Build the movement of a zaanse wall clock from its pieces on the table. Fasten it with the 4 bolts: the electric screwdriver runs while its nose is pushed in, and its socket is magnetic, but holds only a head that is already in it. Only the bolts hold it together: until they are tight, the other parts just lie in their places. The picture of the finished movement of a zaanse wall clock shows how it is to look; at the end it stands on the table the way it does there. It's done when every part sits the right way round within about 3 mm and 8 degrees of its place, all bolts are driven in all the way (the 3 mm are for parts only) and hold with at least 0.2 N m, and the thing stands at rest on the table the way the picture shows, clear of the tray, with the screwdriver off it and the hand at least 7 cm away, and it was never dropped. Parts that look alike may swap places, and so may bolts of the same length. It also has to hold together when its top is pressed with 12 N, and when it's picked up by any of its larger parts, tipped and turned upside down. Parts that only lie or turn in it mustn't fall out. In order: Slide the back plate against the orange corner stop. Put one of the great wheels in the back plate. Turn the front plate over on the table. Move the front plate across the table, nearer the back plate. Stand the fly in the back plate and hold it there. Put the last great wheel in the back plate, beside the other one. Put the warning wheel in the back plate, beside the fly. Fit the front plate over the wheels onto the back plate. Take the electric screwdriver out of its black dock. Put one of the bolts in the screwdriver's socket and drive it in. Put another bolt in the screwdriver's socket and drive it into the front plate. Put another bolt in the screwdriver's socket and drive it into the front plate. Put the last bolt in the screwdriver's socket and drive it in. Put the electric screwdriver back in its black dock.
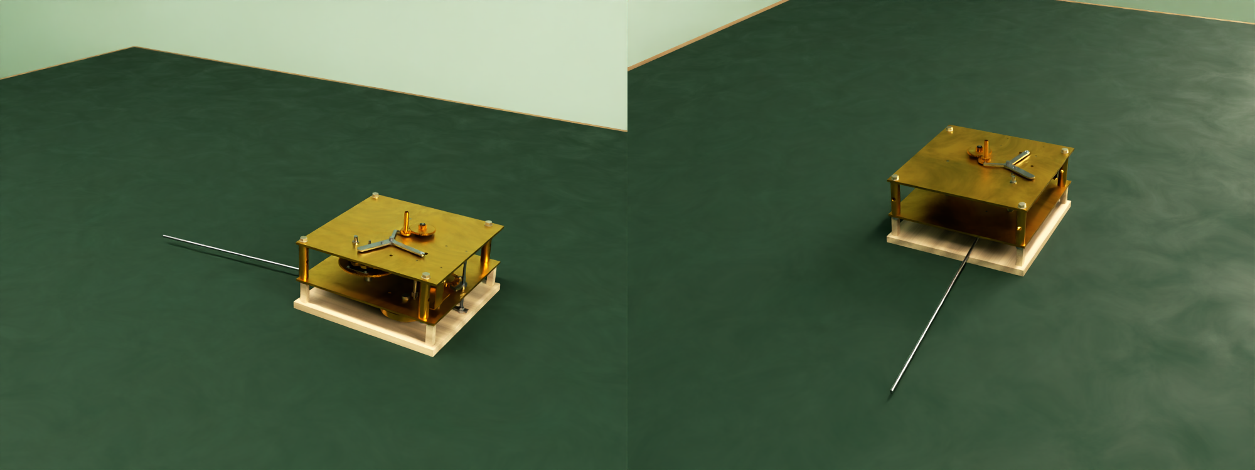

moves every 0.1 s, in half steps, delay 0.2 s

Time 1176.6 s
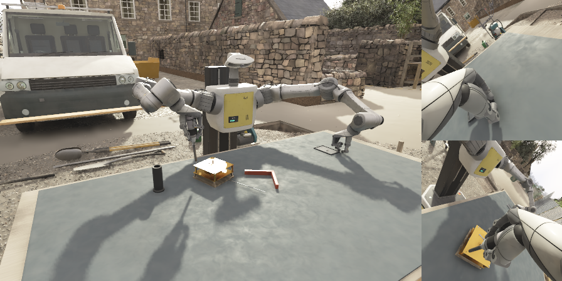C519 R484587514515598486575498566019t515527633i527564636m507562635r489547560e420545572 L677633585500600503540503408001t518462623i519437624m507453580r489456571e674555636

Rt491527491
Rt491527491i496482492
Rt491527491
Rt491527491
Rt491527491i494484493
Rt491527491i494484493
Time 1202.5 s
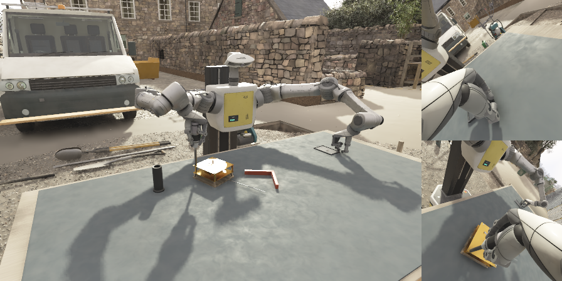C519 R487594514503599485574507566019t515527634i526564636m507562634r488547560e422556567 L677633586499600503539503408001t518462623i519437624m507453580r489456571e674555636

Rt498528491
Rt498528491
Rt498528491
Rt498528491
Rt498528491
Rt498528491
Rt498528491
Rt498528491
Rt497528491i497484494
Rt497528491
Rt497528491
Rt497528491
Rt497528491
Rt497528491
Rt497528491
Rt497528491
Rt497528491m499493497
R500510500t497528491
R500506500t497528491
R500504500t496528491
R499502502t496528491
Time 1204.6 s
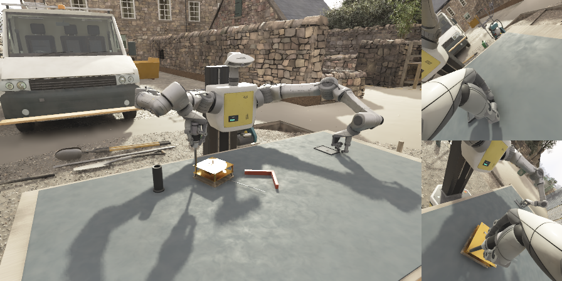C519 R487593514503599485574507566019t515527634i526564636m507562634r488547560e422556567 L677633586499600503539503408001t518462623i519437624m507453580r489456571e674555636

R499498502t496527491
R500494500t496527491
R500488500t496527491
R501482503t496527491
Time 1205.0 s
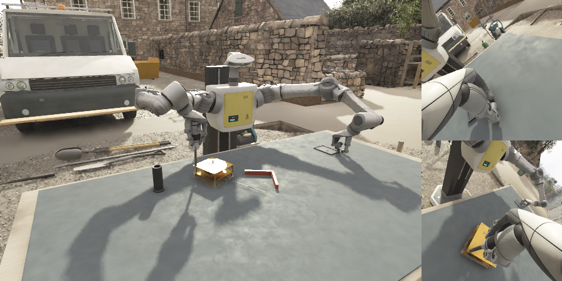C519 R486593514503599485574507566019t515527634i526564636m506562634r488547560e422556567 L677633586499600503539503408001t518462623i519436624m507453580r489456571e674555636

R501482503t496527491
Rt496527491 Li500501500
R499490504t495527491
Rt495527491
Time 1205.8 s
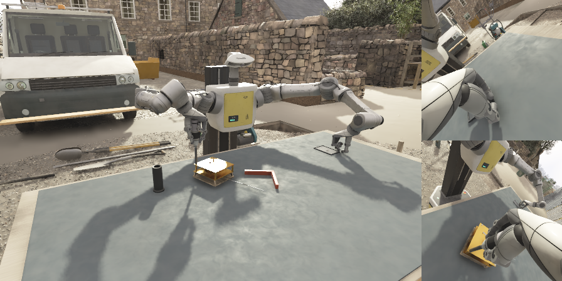C519 R487591514504599486574506567019t515528634i526565636m506563635r489547560e422555566 L677633585500600503539503408001t518462623i519436624m507453580r489456571e674555636

Rt495527491
Rt494527491
Rt494527491
Rt494527491
Rt494527491
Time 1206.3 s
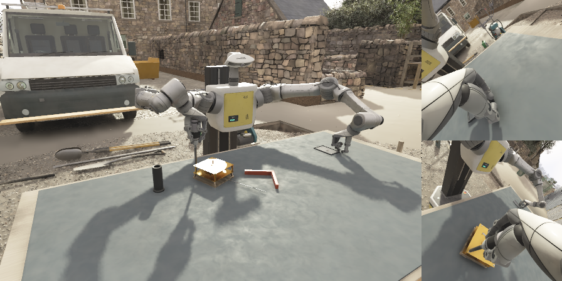C519 R486590514503599486574507566019t515528634i526565636m506562634r489547560e422555566 L677633586500600503539503408001t518462623i519437624m507453580r489456571e674555636

Rt494527491
Rt494527491
Rt494527491 Li499501500
Rt494527491
Rt493527491
Rt493527491
Rt493527491
Rt493527491i497483493
Rt493527491
Rt493527491
Rt493527491
Rt493527491
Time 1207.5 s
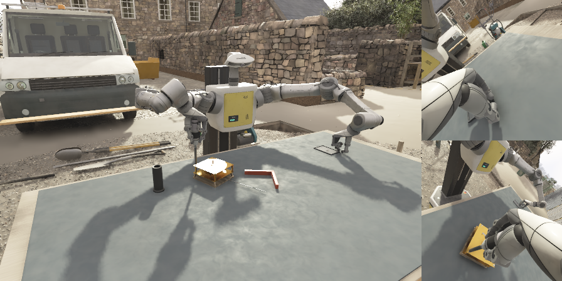C519 R487590514503599486574507566019t515528634i527564636m506562634r489547560e422555566 L677633586500600503539503408001t518462623i519437624m507453580r489456571e674555636

Rt493527491
Rt493527491
Rt493527491
Rt492527491
Rt492527491
Rt492527491
Rt492527491
Rt492527491m500493497
Rt492527491
Rt492527491
Rt492527491 L500494500i499500500
Rt492527491 L498484499
Rt492527491 L497472501500494500500
Rt492527491 L496464502500484500500i500501500
Rt492527491 L496470507502470501500t500501500i500499500
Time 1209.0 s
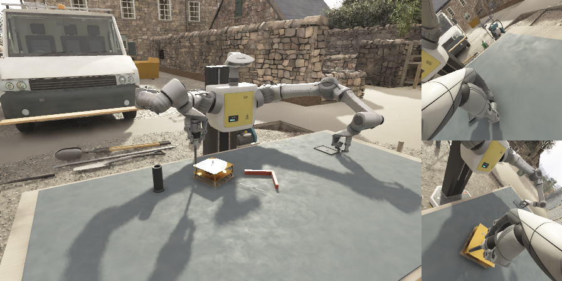C519 R487590514503599486574507566019t515528634i527564636m507562634r489547560e422555566 L677632585499600503539503408001t518462623i519436624m507453580r489456571e674554636

Rt492527491 L493484507502456501500t500500499i500501500
Rt492527491 L491492506502448501500t500501500i500499500
Rt492527491 L489494505501446503500
Rt492527491 L490492508501446503500
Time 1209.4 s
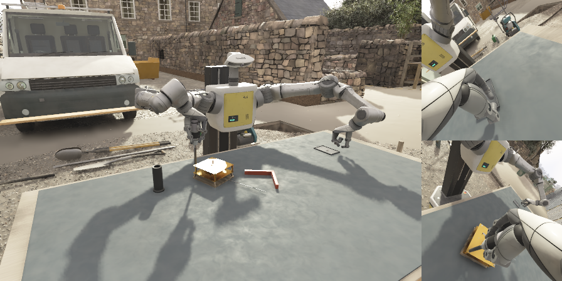C519 R486590514503599486574507566019t515528634i527564636m507562634r489547560e422555566 L675626585499600504557504418001t518462622i519436624m507453580r489456571e675553639

Rt491527491 L488492507501446503500
Rt491527491 L489492505501446503500t500501500
Rt491527491 L489494505501446503500
Rt491527491 L489494505498446503500
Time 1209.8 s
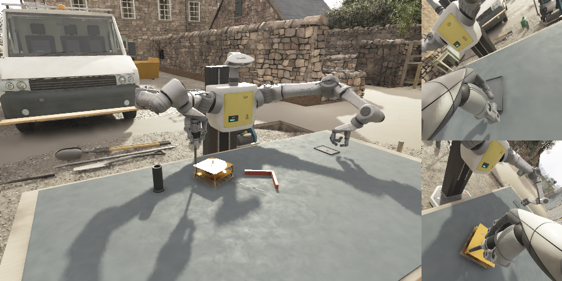C519 R486590514503599486574507566019t515528634i527564636m507562634r489547560e422555566 L673625585496600504585505447002t517463622i519436624m507453580r489456571e679554646

Rt491527491 L491494506498446503500
Rt491527491 L490494508498446503500
Rt491527491 L488496507498446503500e512490551
Rt491527491e504502498 L488496507498446503500
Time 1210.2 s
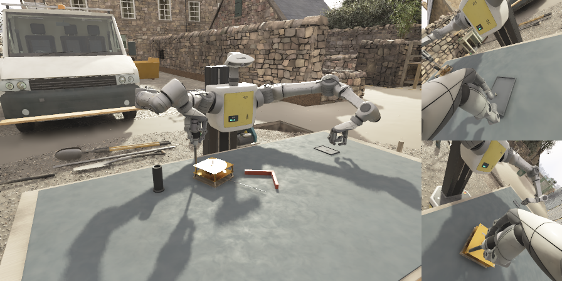C519 R487590514503599486574507566019t515528634i527564636m507562634r489547560e422555566 L670624584494600503598506484003t517463622i519436624m507453580r489456571e683553656

Rt491527491 L488494507498446503500
Rt491527491 L488494507498446503500
Rt491527491 L488496507498448503500
Rt491527491 L488498507498448503500
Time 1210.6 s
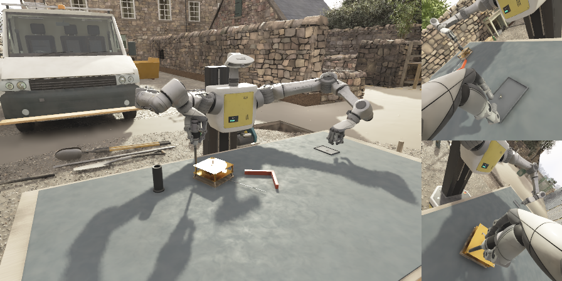C519 R487590514503599486574507566019t515528634i527564636m507562634r489547560e422555566 L668623584492600500597508523003t517463622i519436624m507453580r489456571e686550668

Rt491527491 L488498507497446501500
Rt491527491 L488498507497446501500
Rt491527491 L487498506496446502500
Rt491527491 L488498504496448502500
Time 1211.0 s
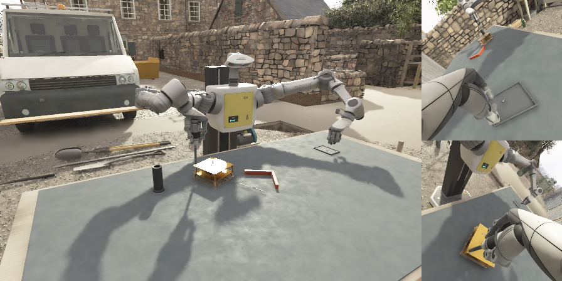C519 R487590514503599486574507566019t515528634i527564636m507562634r489547560e422555566 L666623584492600496581509558003t517463622i519436624m507453580r489456571e686548680

Rt491527491m500494497 L489498505497454501500
Rt491527491 L491498506497464501500
Rt491527491 L494498506497476501500
Rt490527491 L498498503497488501500
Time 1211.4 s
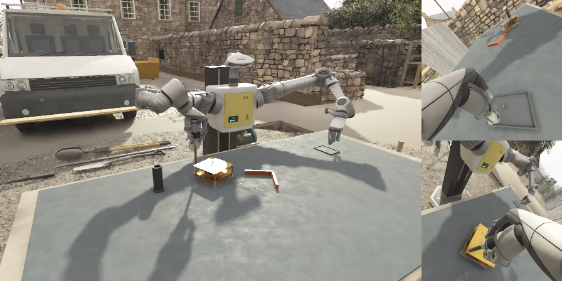C519 R487590514503599486574507566019t515528634i527564636m507562634r489547560e422555566 L665623584493599492554511584003t517463622i519436624m507453580r489456571e686545689

Rt490527491 L499498502
Rt490527491
Rt490527491 L501498503500500500500
Rt490527491
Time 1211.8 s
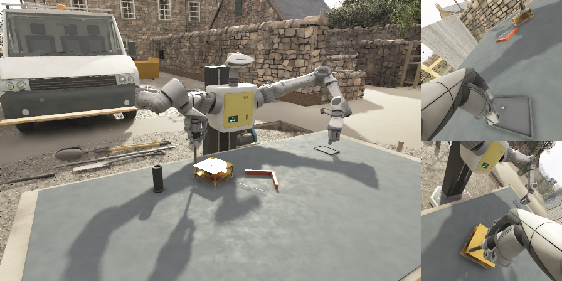C519 R487590514503599486574507566019t515528634i527564636m507563634r489547560e422555566 L664623584493599490544512589003t517463622i519436624m507453580r489456571e685543692

Rt490527491
Rt490527491
Rt490527491
Rt490527491i496483493
Rt490527491
Rt490527491
Rt490527491i495483493
Rt490527491
